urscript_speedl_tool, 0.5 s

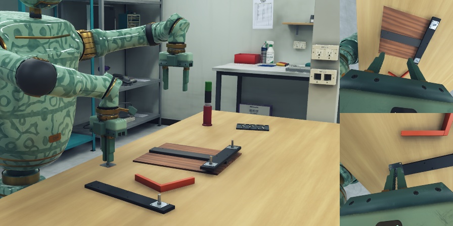R -177 416 1376, 0 100 0, 78 0 -62, 7. L 23 244 1675, 0 100 0, 91 0 -41, 62. Base. Camera 502, 0 20 98, 100 -2 0

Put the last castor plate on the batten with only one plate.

speedl(in_tool([-0.061, 0.000, 0.061, 0.00, 0.00, 0.00]), a=5) # right
rq_move(255) # right
speedl(in_tool([0.000, 0.000, 0.000, 0.00, 0.00, 0.00]), a=5) # left
rq_move(111) # left
set_base([0.000, 0.000, 0.000])
